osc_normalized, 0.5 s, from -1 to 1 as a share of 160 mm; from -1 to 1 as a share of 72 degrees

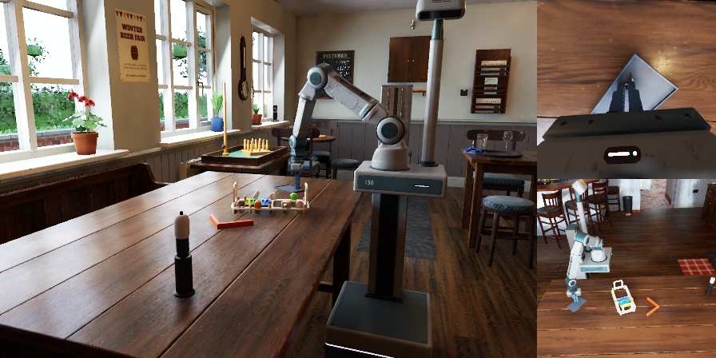R -94 -444 15, 0 0 -100, 99 15 0, 6. Base. Camera 1813 111 444, -92 -34 -19, -35 94 0

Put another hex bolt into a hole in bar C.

[0.012, -0.077, 0.103, 0.000, 0.000, 0.000, 0.91, 0.000, 0.000, 0.000]
